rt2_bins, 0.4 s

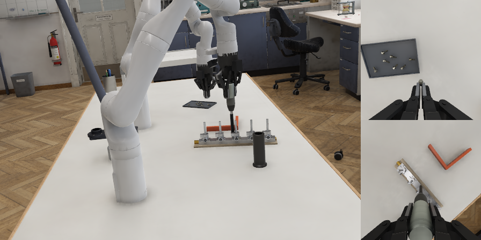R 431 21 207, 0 -1 -100, 77 64 0, 32. L 382 486 83, -2 -2 -100, 77 -64 0, 3. Camera 217 -1520 623, 1 95 -31, 99 -4 -10

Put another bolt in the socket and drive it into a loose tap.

0 128 128 128 128 128 128 189 147 87 132 142 114 41 255
